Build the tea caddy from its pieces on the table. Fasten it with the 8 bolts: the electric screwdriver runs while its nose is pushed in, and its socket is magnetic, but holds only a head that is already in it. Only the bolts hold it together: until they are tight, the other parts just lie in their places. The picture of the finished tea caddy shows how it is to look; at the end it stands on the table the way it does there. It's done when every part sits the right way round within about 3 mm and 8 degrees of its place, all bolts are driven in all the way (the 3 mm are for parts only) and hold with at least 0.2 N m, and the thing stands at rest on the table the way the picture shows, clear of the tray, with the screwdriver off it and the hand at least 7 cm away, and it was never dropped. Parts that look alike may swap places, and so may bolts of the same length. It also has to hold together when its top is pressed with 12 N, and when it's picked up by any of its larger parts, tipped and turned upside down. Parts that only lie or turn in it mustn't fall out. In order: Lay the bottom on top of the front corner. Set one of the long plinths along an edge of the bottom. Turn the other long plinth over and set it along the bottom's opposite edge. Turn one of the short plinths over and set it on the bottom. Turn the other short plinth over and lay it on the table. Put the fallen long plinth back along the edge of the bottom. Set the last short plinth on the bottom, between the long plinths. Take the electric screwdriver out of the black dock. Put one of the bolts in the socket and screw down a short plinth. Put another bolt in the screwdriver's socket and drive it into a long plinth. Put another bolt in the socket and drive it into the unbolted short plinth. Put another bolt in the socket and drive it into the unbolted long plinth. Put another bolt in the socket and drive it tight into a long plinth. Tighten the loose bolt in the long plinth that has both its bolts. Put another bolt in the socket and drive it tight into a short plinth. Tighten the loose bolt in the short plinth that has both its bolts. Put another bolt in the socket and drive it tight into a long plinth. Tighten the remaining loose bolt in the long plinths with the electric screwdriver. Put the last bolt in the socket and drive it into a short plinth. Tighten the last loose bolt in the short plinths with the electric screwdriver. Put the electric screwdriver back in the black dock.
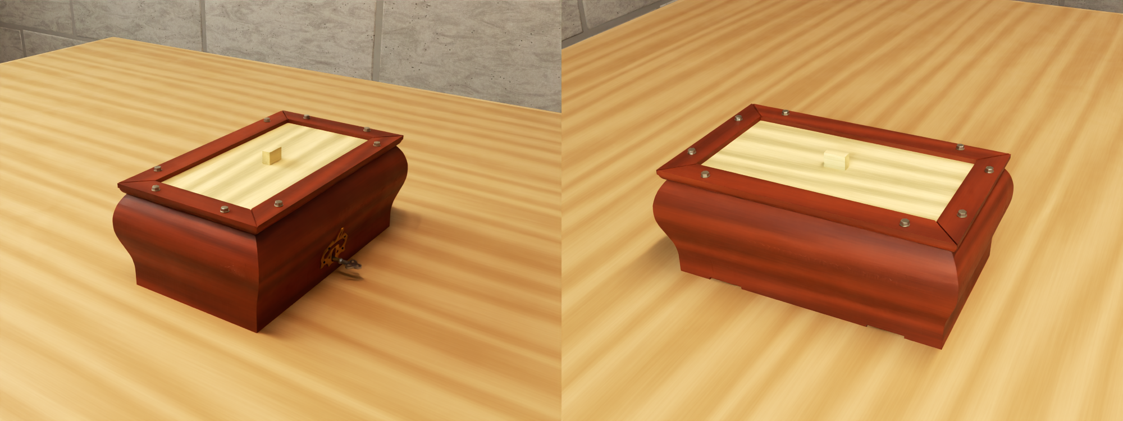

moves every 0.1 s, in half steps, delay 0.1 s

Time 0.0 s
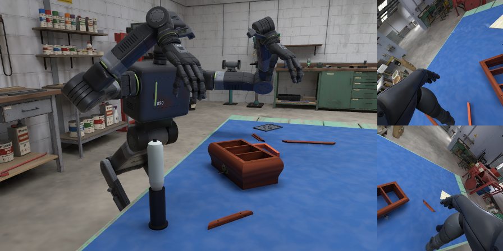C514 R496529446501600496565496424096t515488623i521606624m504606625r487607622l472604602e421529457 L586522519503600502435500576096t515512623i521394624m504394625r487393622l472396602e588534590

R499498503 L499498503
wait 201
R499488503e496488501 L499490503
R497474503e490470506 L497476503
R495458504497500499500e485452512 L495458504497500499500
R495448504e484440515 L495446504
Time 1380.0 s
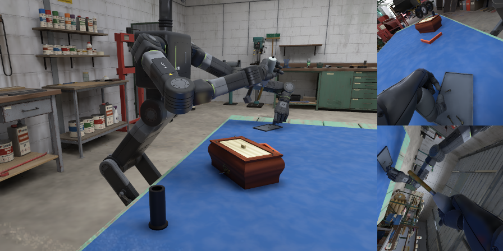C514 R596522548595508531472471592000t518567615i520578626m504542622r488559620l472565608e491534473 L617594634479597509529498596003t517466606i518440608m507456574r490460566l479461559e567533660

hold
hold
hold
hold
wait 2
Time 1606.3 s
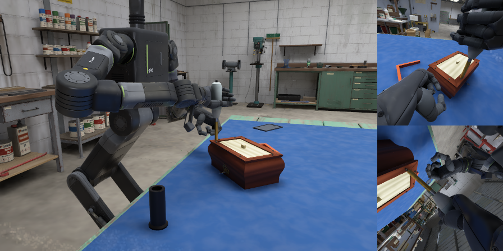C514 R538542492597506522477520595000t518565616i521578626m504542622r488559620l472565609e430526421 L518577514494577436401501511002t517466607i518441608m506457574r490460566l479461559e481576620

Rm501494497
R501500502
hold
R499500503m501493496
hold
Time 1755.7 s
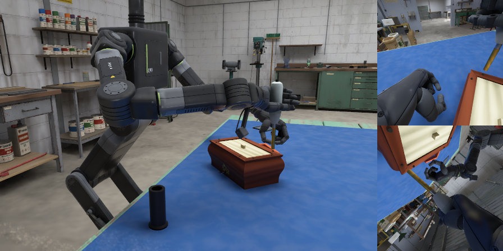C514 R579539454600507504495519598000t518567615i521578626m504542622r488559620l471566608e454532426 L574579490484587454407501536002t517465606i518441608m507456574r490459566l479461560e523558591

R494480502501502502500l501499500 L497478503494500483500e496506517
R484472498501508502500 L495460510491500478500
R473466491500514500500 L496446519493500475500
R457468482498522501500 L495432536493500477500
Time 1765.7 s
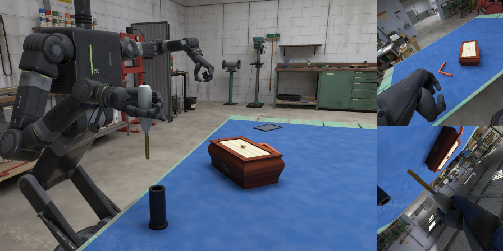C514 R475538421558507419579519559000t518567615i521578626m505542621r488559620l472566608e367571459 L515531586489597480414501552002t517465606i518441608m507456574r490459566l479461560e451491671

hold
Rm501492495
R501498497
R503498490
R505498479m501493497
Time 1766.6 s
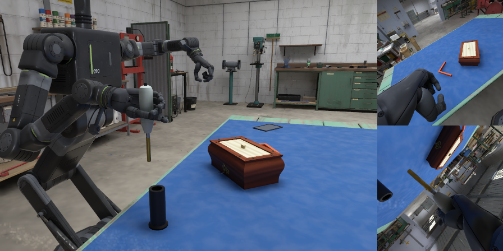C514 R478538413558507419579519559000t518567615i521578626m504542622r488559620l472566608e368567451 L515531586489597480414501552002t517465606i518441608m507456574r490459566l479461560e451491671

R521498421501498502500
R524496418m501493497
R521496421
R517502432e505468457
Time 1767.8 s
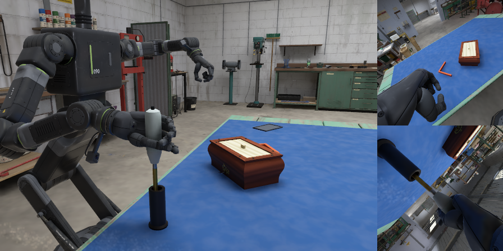C514 R484551387559507420578520559000t518567615i521578626m504542622r488559620l472566608e369560440 L515531586489597480414501552002t517465606i518441608m507456574r490459566l479461560e451491671

R501548502
R501546502m501493497
R500534500e494500502
R500522500
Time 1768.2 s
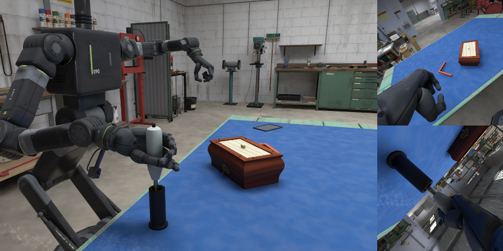C514 R485561387559507420578520559000t518567615i521578626m504542622r488559620l472566608e368561442 L515531585489597480414501552002t517465606i518441608m507456574r490459566l479461560e451491670

R500510500m501492495
hold
hold
R500496500m501493497
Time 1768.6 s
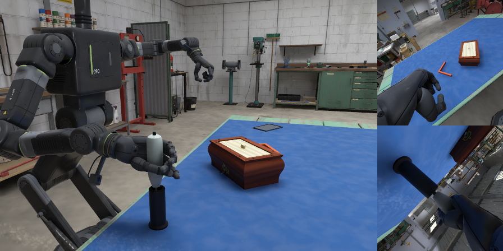C514 R485563387559507420578520559000t518567615i521578626m505542621r488559620l472566608e368561442 L515531586489597480414501552002t517465606i518441608m507456574r490459566l479461560e451491671

hold
hold
Rm501492495
hold
R500500500
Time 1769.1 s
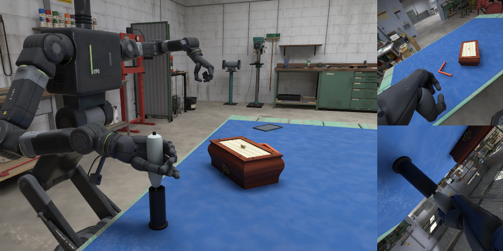C514 R485563387559507420578520559000t518567615i521578626m505542621r488559620l472566608e368561442 L515531585489597480414501552002t517465606i518441608m507456574r490459566l479461560e451491671

R500506500m501493497
R500510500
R498510501
R497510499m501492495
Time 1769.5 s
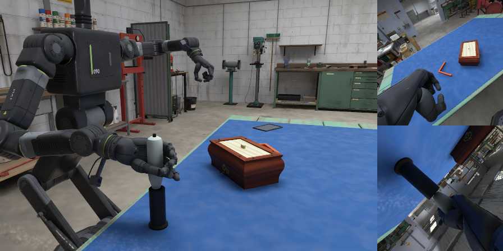C514 R485565387559507420578520559000t518567615i521578626m504542622r488559620l472566608e368562442 L515531585489597480414501552002t517465606i518441608m507456574r490459566l479461560e451491671

R499512498
R499512498
R498496501m501493497
hold
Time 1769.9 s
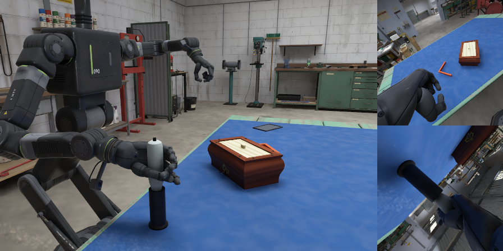C514 R485567387559507419578520559000t518567615i521578626m505542622r488559620l472565608e368562443 L515531586489597480414501552002t517465606i518441608m507456574r490459566l479461560e451491671

hold
Rm501492495
hold
hold
Rm501493497
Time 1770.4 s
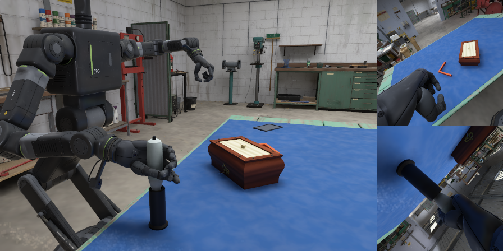C514 R484566387559507419578520559000t518567615i521578626m505542621r488559620l472565608e368562443 L515531586489597480414501552002t517465606i518441608m507456574r490459566l479461560e451491671

hold
Rt501518488
R500498500500500500500t500509495i500498500m501496498
Rt500499500i500501500m500499499
Rm500500499r500501500l500501500
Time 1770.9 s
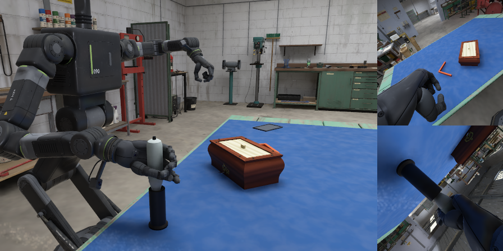C514 R485566387559506419579520559000t518564617i521579626m505543622r488559620l472565608e368562443 L515531586489597480414501552002t517465606i518441608m507456574r490459566l479461560e451491671

Rt500500499i500501500m500501499r500502500l500502500
Rt499500499i500502500m500502499r500503500l500503500
Rt499498500i500503500m500503500r500504500l500504500
Rt497476506i500508500m499517502r500510501l500509501
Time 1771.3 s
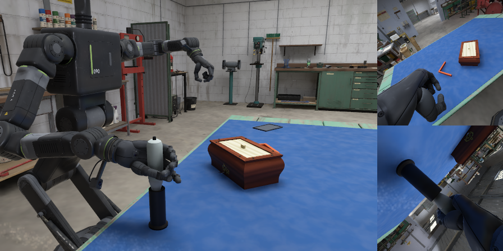C514 R485566387559506419579520559000t518562616i521583626m504546622r488563620l472569608e368562443 L515531586489597480414501552002t517465606i518441608m507456574r490459566l479461560e451491671

Rt497463507i500515499m499530502r500512501l501511501
Rt498454505i500520498m500530502r500517501l500517501
Rt499465502i501519497m501523501r500515501l501517498
Rt499476501i500509499m501517501r500517501l500516496
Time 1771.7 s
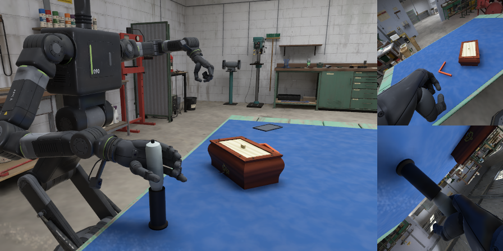C514 R484566387559507419578520559060t516516624i521604624m504579624r487581622l472589609e368562443 L515531586489597480414501552002t517465606i518441608m507456574r490459566l479461560e451491670

Rt499482501i500502500m500516501r500519500l501512495
Rt500483501i500498501m500517501r500521499
Rt500484499m500517500l500508496
Rt500490498
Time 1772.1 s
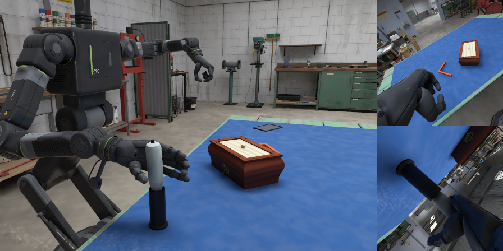C514 R484566387559507419578520559096t515493625i521606624m504601626r487605621l472601604e368562443 L515531586489597480414501552002t517465606i518441608m507456574r490459566l479461560e451491670

Ri500499500r500502500
Rt500498499
hold
Rt500499500
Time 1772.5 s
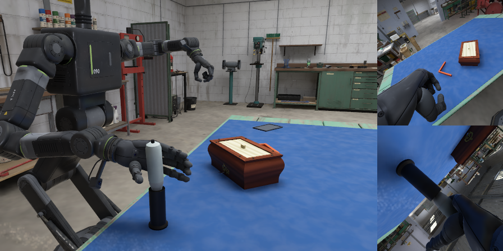C514 R484566387559507419578520559096t515488623i521605624m504606625r487607621l472604602e368562443 L515531586489597480414501552002t517465606i518441608m507456574r490459566l479461560e451491671

hold
hold
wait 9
R496500501
R494500507
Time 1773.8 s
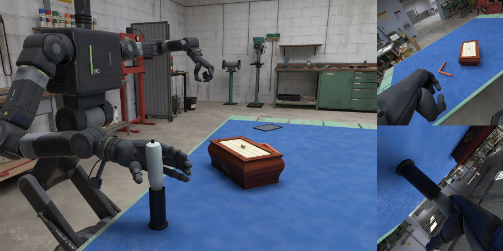C514 R484566387559507419578520559096t515488623i521605624m504606625r487607621l472604602e368562443 L515531586489597480414501552002t517465606i518441608m507456574r490459566l479461560e451491671

R489500515
R483498524
R476500533
R473500540
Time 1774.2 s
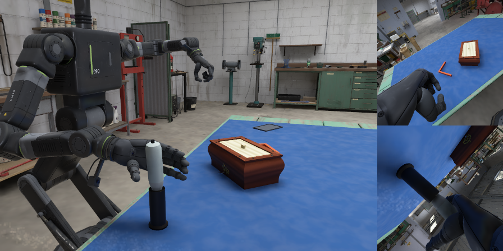C514 R482566391559507420578520559096t515488623i521605624m504606625r487607621l472604602e364564447 L515531586489597480414501552002t517465606i518441608m507456574r490459566l479461560e451491671

R469498546
R465496550
R464490552e471522558
R461484556
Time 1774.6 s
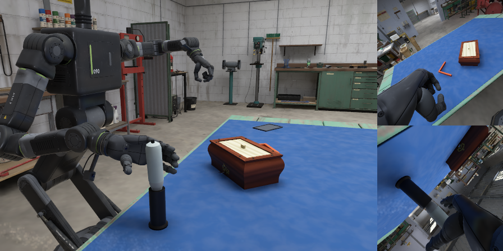C514 R475565401559507420578520559096t515488623i521605624m504606625r487607621l472604602e358569457 L515531586489597480414501552002t517465606i518441608m507456574r490459566l479461560e451491671

R464478557e476518565
R463476555e482518569
R470478546
R479484534
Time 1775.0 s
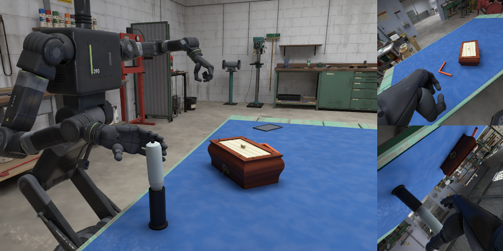C514 R467561413559507420578520559096t515488623i521605624m504606625r487607621l472604602e354572470 L514531586489597480414501552002t517465606i518441608m507456574r490459566l479461560e451491670

R490490519
hold
R501500497
hold
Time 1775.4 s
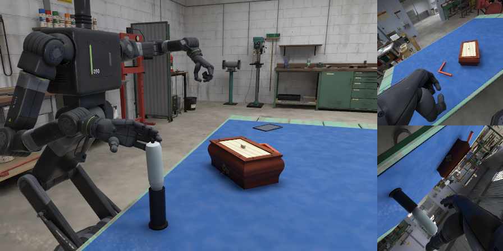C514 R465559416559507419578520559096t515488623i521605624m504606625r487607621l472604602e353572473 L514531586489597480414501552002t517465606i518441608m507456574r490459566l479461560e451491671

hold
hold
hold
hold
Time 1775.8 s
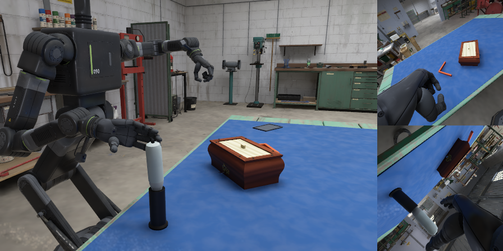C514 R465559416559507419578520559096t515488623i521605624m504606625r487607621l472604602e353572473 L515531586489597480414501552002t517465606i518441608m507456574r490459566l479461560e451491671

hold
hold
hold
hold
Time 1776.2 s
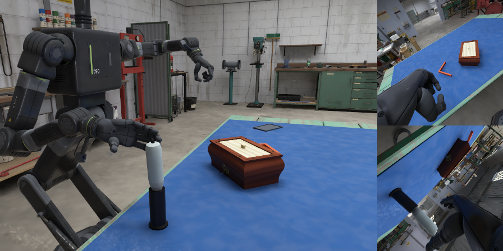C514 R465559416559507419578520559096t515488623i521605624m504606625r487607621l472604602e353572473 L515531586489597480414501552002t517465606i518441608m507456574r490459566l479461560e451491671

done
